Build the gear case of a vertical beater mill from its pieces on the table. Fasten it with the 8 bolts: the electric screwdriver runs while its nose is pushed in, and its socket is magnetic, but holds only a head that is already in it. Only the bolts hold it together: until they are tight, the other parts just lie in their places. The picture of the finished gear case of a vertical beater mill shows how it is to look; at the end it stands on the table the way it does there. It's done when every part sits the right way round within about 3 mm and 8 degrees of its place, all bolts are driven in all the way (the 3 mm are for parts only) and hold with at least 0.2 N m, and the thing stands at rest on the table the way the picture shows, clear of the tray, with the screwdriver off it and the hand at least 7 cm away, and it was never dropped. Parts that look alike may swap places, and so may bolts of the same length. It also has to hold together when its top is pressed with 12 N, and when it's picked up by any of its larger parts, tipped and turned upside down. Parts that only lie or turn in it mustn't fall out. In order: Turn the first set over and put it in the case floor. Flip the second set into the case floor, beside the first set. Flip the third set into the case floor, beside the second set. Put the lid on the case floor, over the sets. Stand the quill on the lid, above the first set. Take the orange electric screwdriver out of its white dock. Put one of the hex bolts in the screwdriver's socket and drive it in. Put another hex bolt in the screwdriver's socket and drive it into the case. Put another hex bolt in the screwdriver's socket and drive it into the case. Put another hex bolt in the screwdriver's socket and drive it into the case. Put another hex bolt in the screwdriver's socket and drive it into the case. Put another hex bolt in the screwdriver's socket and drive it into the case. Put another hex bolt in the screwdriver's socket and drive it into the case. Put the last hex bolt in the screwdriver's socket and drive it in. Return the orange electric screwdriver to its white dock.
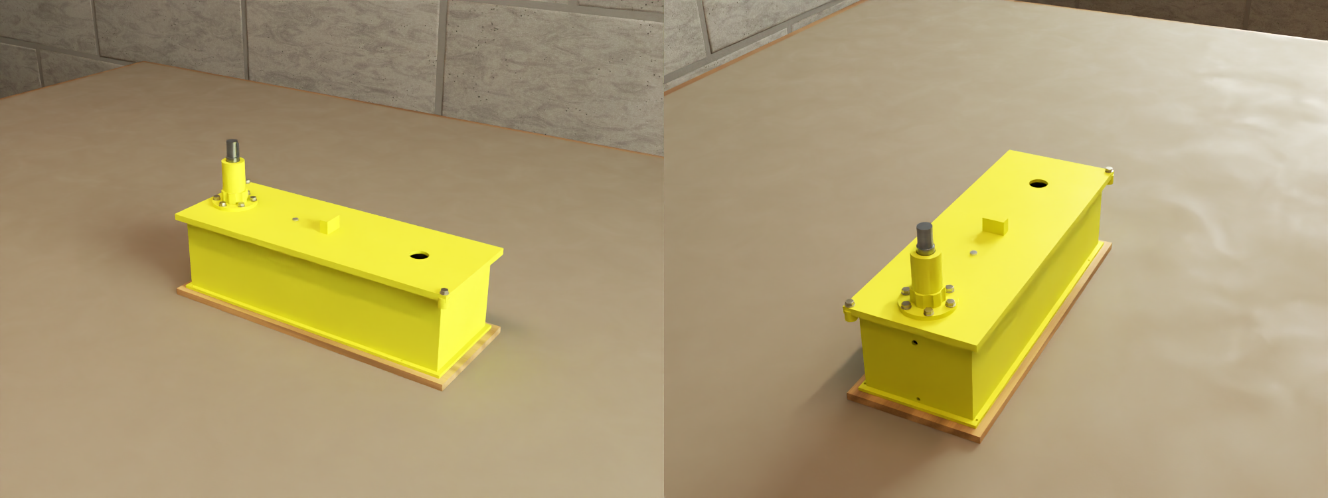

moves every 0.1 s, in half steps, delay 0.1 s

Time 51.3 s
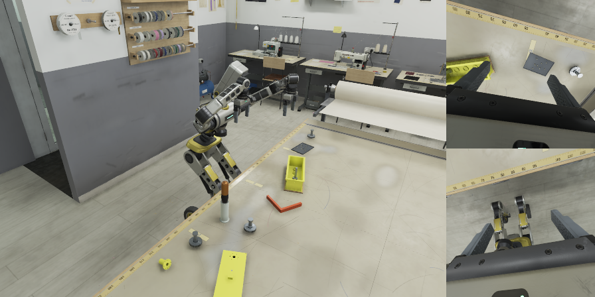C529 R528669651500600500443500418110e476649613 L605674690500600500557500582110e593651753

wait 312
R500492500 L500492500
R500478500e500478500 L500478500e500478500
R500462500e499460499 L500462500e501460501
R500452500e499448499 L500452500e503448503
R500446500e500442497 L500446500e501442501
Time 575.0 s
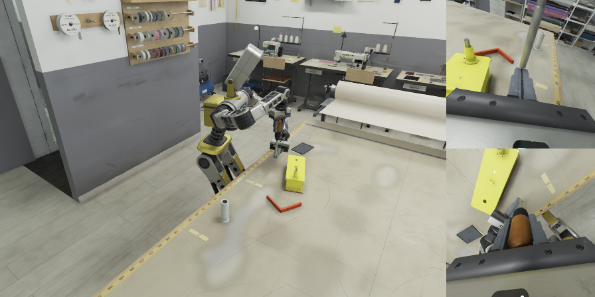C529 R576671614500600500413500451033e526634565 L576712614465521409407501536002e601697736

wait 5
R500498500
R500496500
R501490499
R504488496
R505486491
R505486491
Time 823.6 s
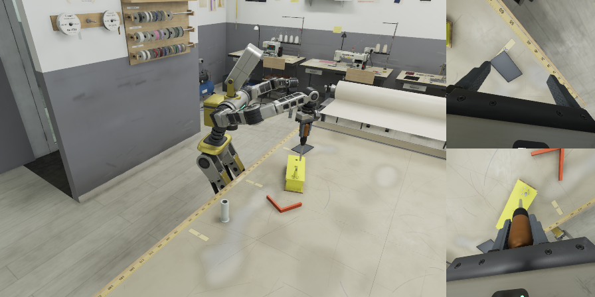C529 R605664588499600500412499452033e538631574 L611687716500600499503501600108e592653782

hold
hold
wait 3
R497498497 L500500497 B500500494
R488498489500502500500 L504500487501504499500 B500500480
R471498473501508499500 L508500469501508499500 B500500464
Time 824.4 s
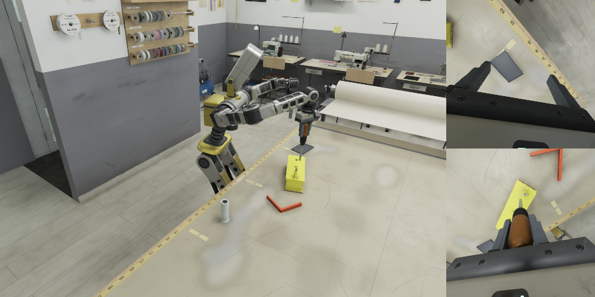C529 R604664586499600500411499453033e538631573 L612687714501600499504501600108e592653781

R456498459501512499500 L507500455501512501500 B500500449
R452498460501512501500 L507500452500512500500 B500500439
R457498470501510501500e458500483 L503500459500512500500 B500500433
R465498481500508500500 L501500470500508500500 B500500431
R479496491 L498500482500504500500 B500500433
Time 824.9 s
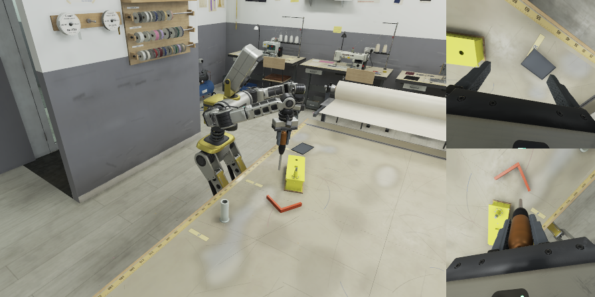C529 R569664561500600501402500482033e505633565 L616687680500600500535500594108e614652753

R496498499 L498500496 B500500439
R514498505500498500500 L502500513499498499500 B500500449
R530498512500494500500 L505500527499494499500 B500500463
R546496518499490501500 L510500539500490500500 B500500479
R560498521499488501500 L513500548499488501500
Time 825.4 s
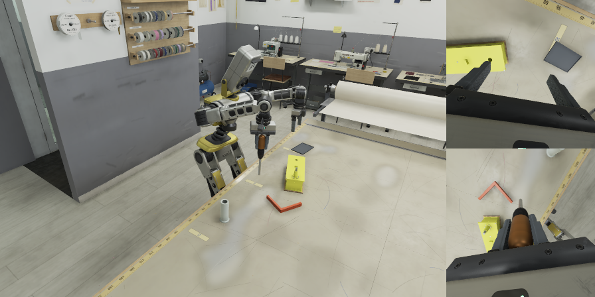C529 R546664551500600501400500499033e480632567 L613687661501600500550500586108e626652729

R560498521500488500500 L510500548499488501500
R543498516500490500500 L507500537500490500500
R520498508 L502500518
R509498503 L500500508500498500500
hold
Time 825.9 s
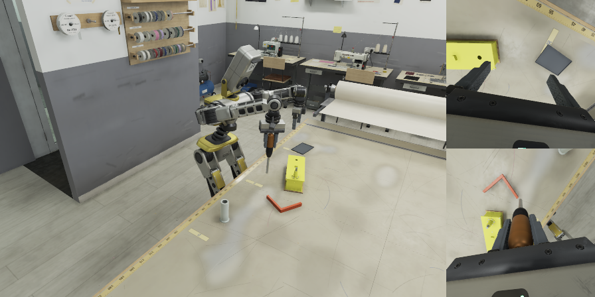C529 R557664555499600500400499492033e490631570 L615687670501600499544500590108e624653738

hold
hold
hold
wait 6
R497498497500502500500
R490500493500504500500
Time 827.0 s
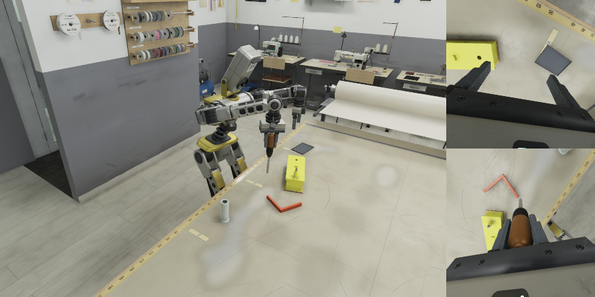C529 R557664555499600501400499492033e490631570 L615687670500600499543500590108e624653738

R475504482500508500500
R460506473500514500500
R444508461500518500500
R431508451500522500500
R423510447500526500500
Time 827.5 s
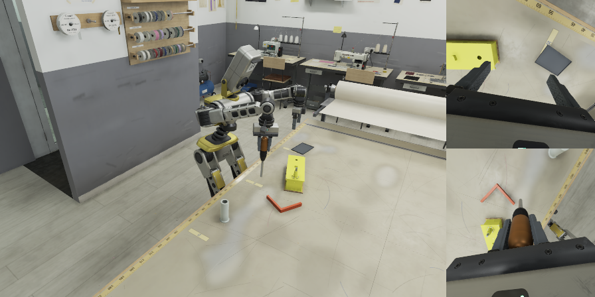C529 R545666546499600501400499506033e480634567 L615687670500600499543500590108e624653738

R423512447500526500500
R425512448500526500500
R425512448500526500500
R422512449500526500500
R423512447499526501500
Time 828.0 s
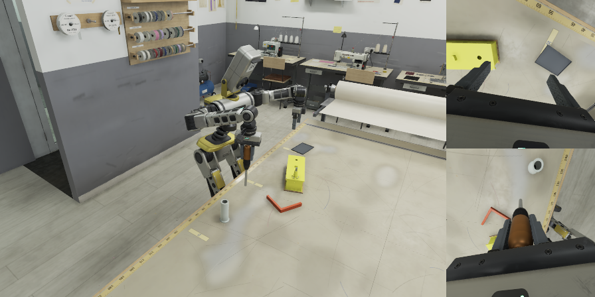C529 R527669533500600501404500528033e468637566 L615687670500600499543500590108e624653738

R425512448499524501500e462506505
R429512453500524500500
R439512459500520500500
R452516469500516500500
R471514481500510500500
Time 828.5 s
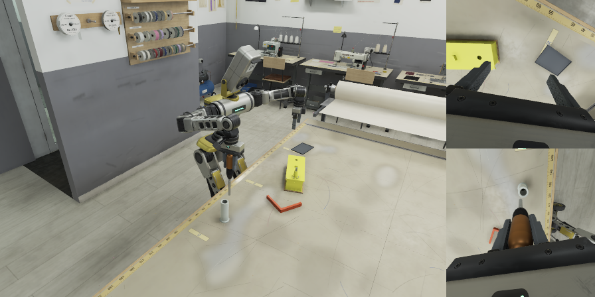C529 R508674521500600501412500548033e458640567 L615687670500600499543500590108e624653738

R487508490
R497504497
hold
hold
hold
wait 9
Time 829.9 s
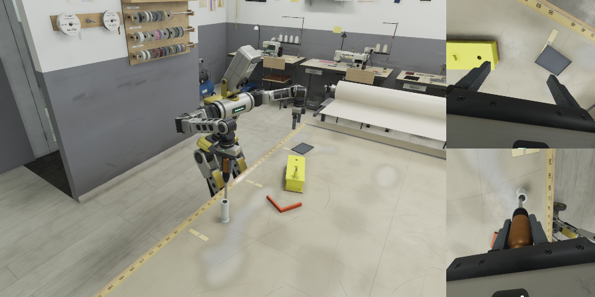C529 R505676519500600501414500551033e456642567 L615687670500600499543500590108e624653738

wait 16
R499502501
R497508503
R494516503
R494524503
R497530503
R497534503
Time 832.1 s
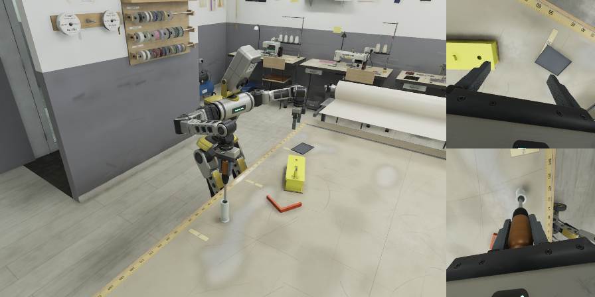C529 R504680519500600501414500551033e453644567 L615687670500600499543500590108e624653738

R497540503
R499546501
R500550500
R500552500
R500548500
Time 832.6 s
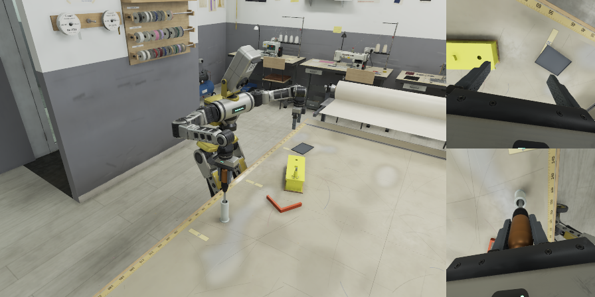C529 R504691520500600501414500551033e451648567 L615687670500600499543500590108e624653738

R499542499
R500530500
R500518500
R500506500
hold
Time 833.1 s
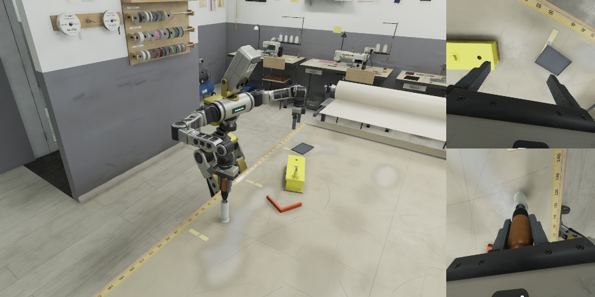C529 R504702519500600501414500550033e450651567 L615687670500600499543500590108e624653738

hold
hold
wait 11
R501502501
R501504501
R500508500
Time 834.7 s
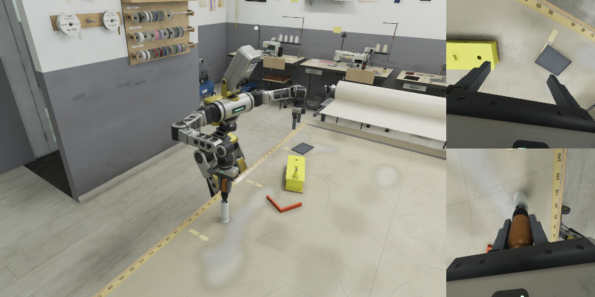C529 R504703520500600501414500550033e450652567 L615687670500600499543500590108e624653738

R499512499
R499514499
R500512500e499496501
R499512501
R501508501
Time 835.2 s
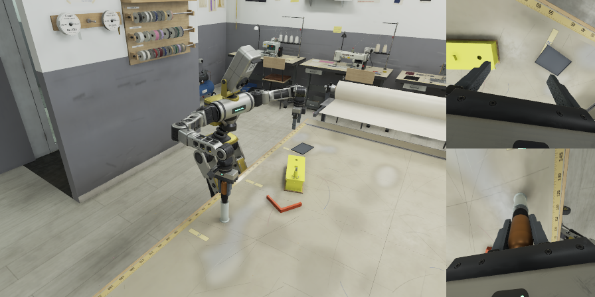C529 R504706519500600501414500551033e450652567 L615687670500600499543500590108e624653738

R499506501
R500502500
hold
R500502500
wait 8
R500502500500502500506
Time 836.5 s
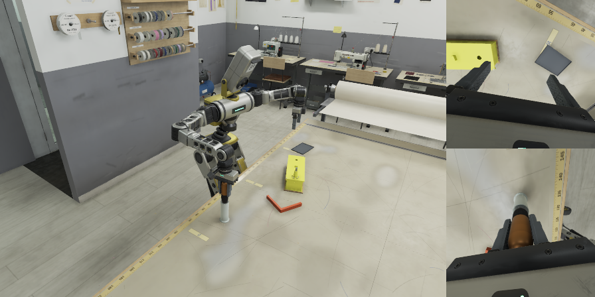C529 R504707519500600501414500550033e450652567 L615687670500600499543500590108e624653738

hold
R500502500500500500514
R500492500
R500474500500500500503
R500452500
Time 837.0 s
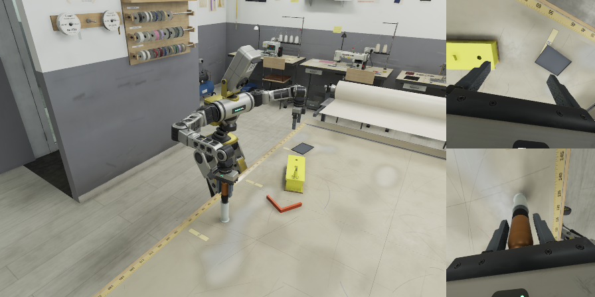C529 R504707520500600501414500551047e450652567 L615687670500600499543500590108e624653738

R501436501
R501428501
R501432501
R500448500
R499466499
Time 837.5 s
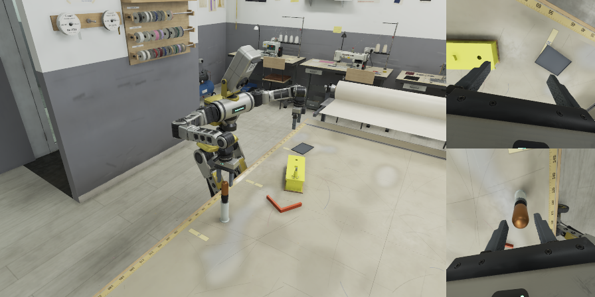C529 R504691520500600501414500551050e451648567 L615687670500600499543500590108e624653738

R499486499
R500496500
hold
hold
hold
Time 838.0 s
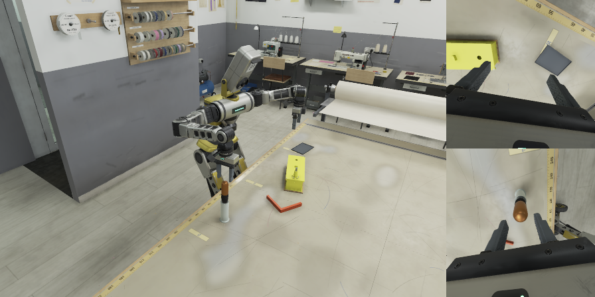C529 R504686520500600501414500551050e452646567 L615687670500600499543500590108e624653738

hold
hold
hold
hold
hold
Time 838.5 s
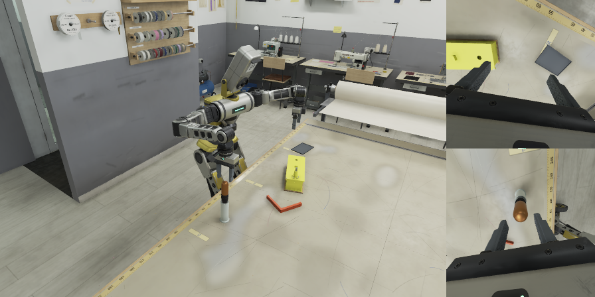C529 R504686520500600501414500551050e452646567 L615687670500600499543500590108e624653738

done
